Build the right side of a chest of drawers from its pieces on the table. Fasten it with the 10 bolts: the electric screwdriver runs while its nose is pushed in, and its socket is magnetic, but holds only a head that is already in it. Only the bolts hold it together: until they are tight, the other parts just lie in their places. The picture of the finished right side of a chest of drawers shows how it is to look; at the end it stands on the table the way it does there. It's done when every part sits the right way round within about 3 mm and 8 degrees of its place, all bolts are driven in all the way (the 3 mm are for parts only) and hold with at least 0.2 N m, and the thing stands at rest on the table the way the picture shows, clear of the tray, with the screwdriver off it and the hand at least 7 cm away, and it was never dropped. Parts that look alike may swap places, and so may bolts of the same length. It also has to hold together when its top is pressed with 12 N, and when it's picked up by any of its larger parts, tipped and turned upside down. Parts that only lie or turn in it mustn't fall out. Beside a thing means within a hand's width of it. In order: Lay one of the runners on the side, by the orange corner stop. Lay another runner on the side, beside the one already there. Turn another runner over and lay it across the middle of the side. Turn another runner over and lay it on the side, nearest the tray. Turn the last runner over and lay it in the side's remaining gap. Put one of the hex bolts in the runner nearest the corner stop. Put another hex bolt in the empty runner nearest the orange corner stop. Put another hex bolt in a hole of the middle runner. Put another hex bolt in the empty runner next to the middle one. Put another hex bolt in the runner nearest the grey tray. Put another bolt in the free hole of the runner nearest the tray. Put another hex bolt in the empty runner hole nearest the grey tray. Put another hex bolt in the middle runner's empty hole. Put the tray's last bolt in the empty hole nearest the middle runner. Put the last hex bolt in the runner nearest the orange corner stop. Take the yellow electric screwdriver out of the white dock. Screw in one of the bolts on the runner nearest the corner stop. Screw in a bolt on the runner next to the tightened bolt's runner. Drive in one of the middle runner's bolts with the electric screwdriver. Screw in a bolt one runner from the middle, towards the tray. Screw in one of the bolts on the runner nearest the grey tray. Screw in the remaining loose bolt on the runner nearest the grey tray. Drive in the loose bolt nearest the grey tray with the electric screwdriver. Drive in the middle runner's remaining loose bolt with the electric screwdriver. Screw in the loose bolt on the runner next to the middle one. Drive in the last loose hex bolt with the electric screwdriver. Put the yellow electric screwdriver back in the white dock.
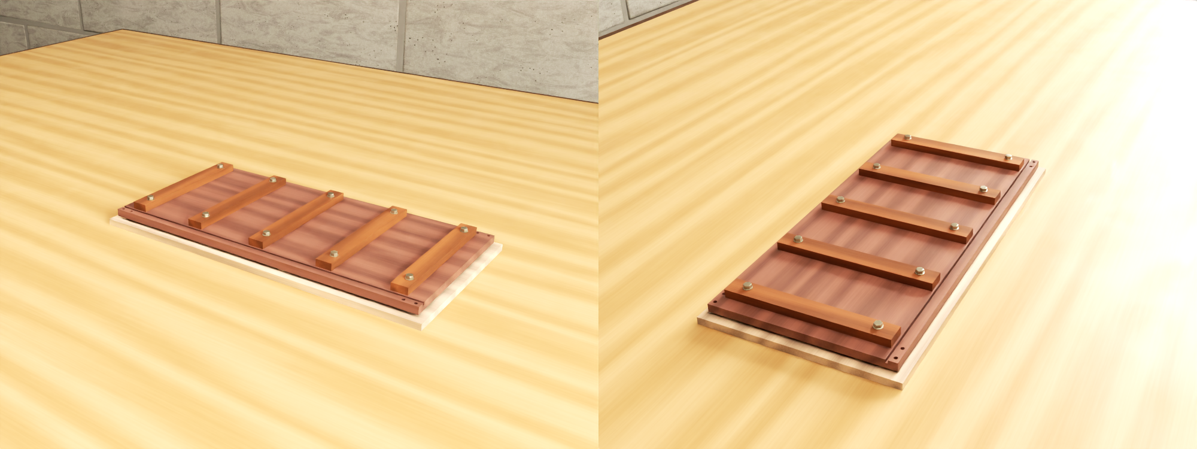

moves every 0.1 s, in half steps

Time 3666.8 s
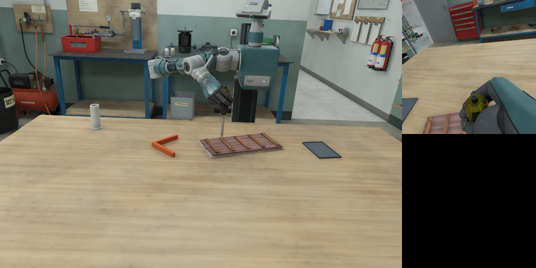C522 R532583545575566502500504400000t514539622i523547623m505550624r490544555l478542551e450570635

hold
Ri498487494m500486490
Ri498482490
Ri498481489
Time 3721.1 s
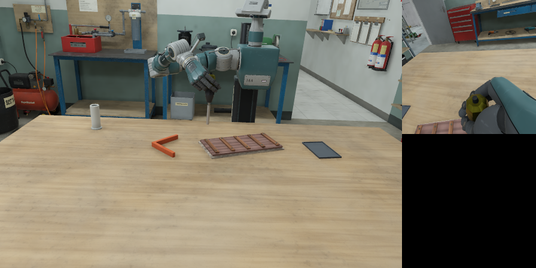C522 R516569540573568502500503400000t515540622i524549624m506550623r490544555l478542551e450568633

Ri496490495
Ri496489494
Ri497487494
hold
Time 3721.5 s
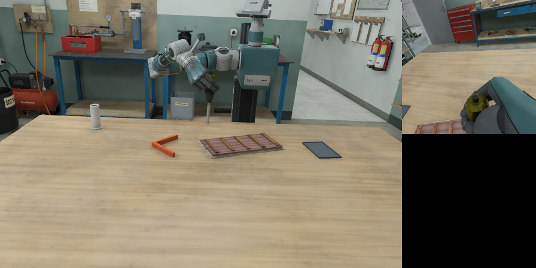C522 R516569540573568502500503400000t515540622i520550623m506550623r490544555l478542551e450568633

Rt499529486i498484492
Ri498480490m498485490
Ri498481490
Rt499529485i497487493m498485489
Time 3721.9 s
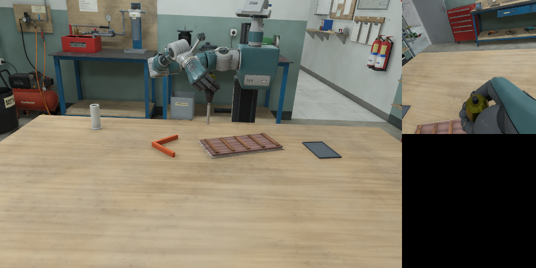C522 R516569540573568502500503400000t514539622i523547623m506550623r490544555l478542551e450568633

Ri497491496m498484489
Ri497493497
Ri497494498
Ri497487493m499485489
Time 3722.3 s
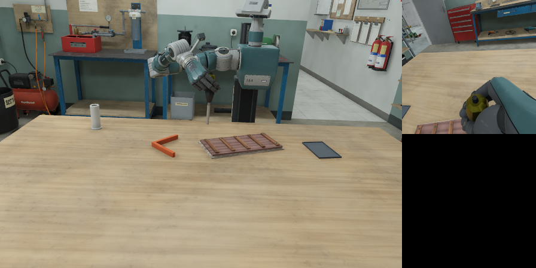C522 R516569540573568502500503400000t515540622i523550624m506550623r490544555l478542551e450568633

hold
Ri497487493
Rm499486490
Ri498486493
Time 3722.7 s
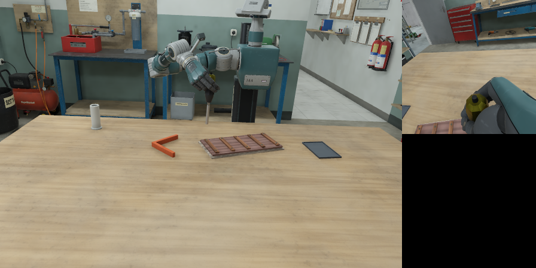C522 R516569540573568502500503400000t514540622i519550623m506550623r490544555l478542551e450568633

Ri498482491
Rm498485489
Ri498485492m498484489
Ri497490496
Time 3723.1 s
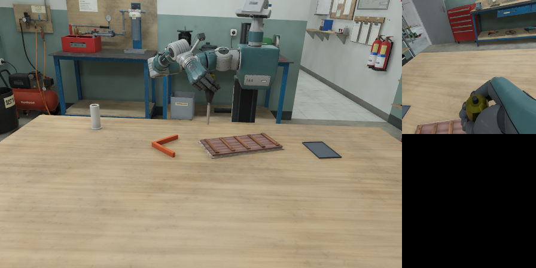C522 R516569540573568502500503400000t514539622i523547622m506550623r490544555l478542551e450568633

Ri497492496
Ri497489494m499485489
Ri498484492m499485490
Ri497487494
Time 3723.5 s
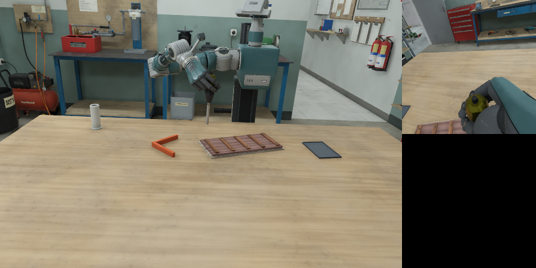C522 R516569540573568502500503400000t514539622i524547622m505550623r490544555l478542551e450568633

Ri497496499
Ri497491496
hold
Ri497489494
Rm499485490
Ri497491496
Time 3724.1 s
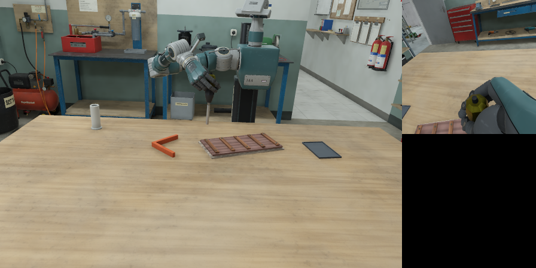C522 R516569540573568502500503400000t514540622i525546622m506550624r490544555l478542551e450568633

Ri497496499m499485489
Rm499484488
Ri497492496m498484489
Ri496489494m499485489
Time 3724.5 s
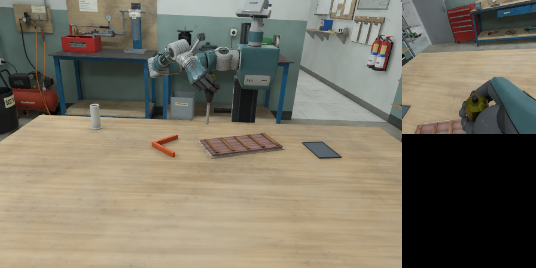C522 R516569540573568502500503400000t514540622i524549624m506550623r490544555l478542551e450568633

Rm499485490
Rm499485489
Ri498486493
Ri498484492
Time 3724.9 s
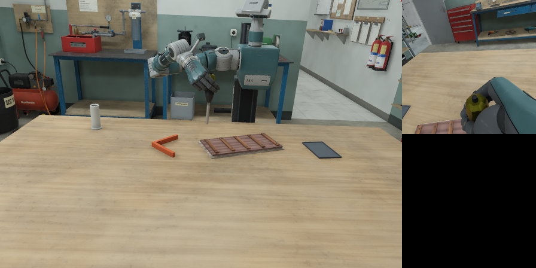C522 R516569540573568502500503400000t514540622i521549623m505550623r490544555l478542551e450568633

Ri498485493m499485490
Ri498488494
Ri497490495
Ri498488494m499484489
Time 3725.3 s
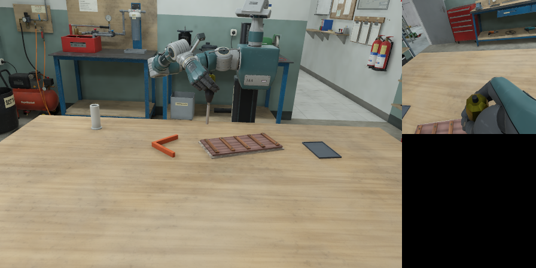C522 R516569540573568502500503400000t514540622i518550623m506550623r490544555l478542551e450568633

Rt499529485i499481490m498485489
Rt498529485
Ri499482491m499486490
Ri498489495m498485489
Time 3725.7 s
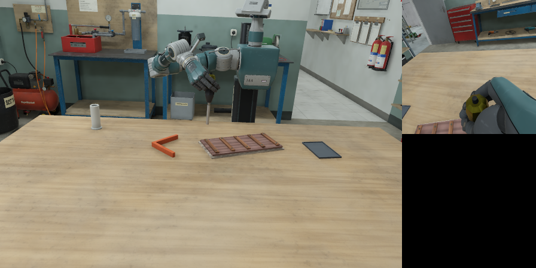C522 R516569540573568502500503400000t514539622i522547622m506550623r490544555l478542551e450568633

Rt499530485i498491496m498484489
Ri498488495m498485489
Ri498487493
Ri497490495
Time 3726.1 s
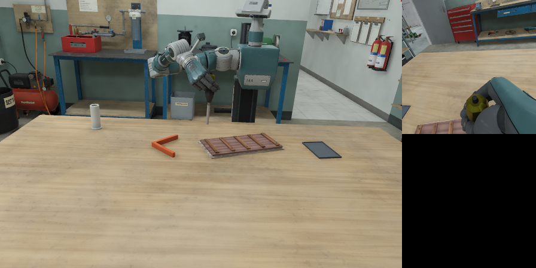C522 R516569540573568502500503400000t514539622i521549623m506549623r490544555l478542551e450568633

Ri498484492
Ri498486493
Ri498487494
Ri498488495
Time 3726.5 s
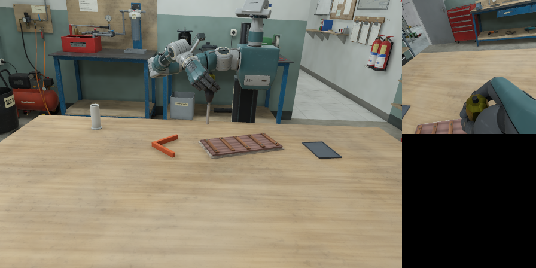C522 R516569540573568502500503400000t514539622i521549623m506549623r490544555l478542551e450568633

Ri498488494
Ri498482491
Rt498530485i500479489m499486490
Ri499481490
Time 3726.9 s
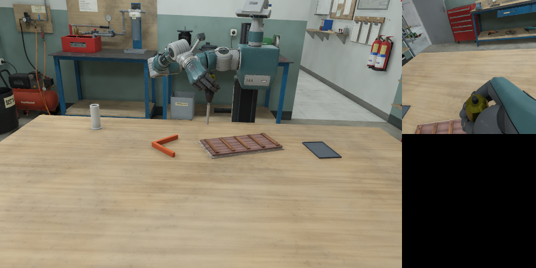C522 R516569540573568502500503400000t514539622i522547623m506549623r490544555l478542551e450568633

Ri498489495
Ri498491495
Rt499531484i497493496
Ri497500500
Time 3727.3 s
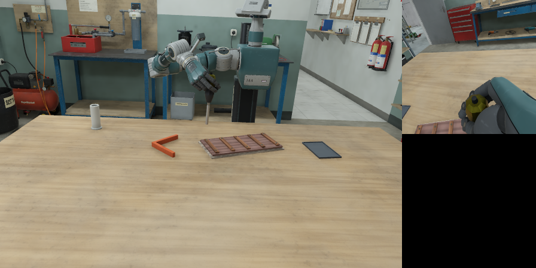C522 R516569540573568502500503400000t514539622i524546622m505550623r490544555l478542551e450568633

Ri497497499
Rt499530485i497489495
Ri497487494m500486490
Ri497486493
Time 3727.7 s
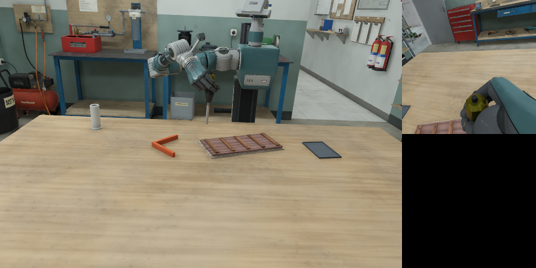C522 R516569540573568502500503400000t514539622i522549623m505550623r490544555l478542551e450568633

R500496502i498485493
R494482504500502500500i497491496m500486490
R482462505500504500500i497495498e496484506
R459448511500510500500i497491496
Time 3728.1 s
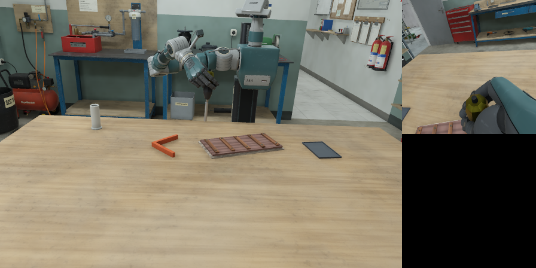C522 R515566540574568501498503400000t514539622i523548623m505550623r490544555l478542551e450567634

R435446516500516500500i497489495
R419452521500520500500
R414460526500522500500i497488494
R412468528500522502500i497489495
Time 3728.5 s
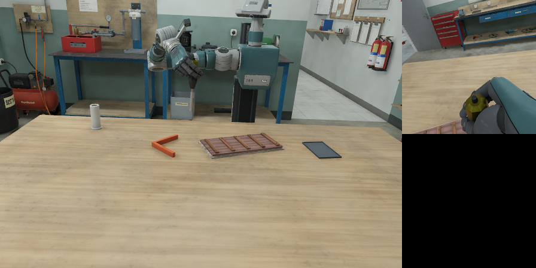C522 R497556543573567490484503401000t514539622i521549623m505550623r490544555l478542551e447561643

R410474528500522502500i497488494
R410476526500522500500i498484492
R409478524500522500500i498486493
R410480526500522500500i498487494
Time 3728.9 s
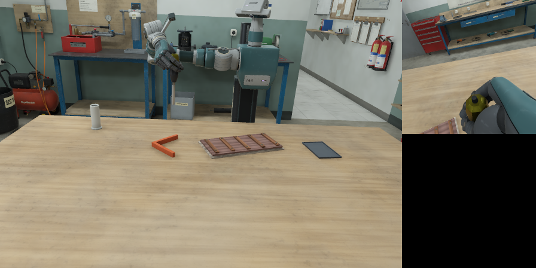C522 R481552547571567480470503405000t514539622i522548623m505550623r490544555l478542551e446555655

R410484528500522502500i498489495
R408486528500522502500t498530484i498486493
R408488526500522500500i498486493
R407490524500524500500i497496499m499485490
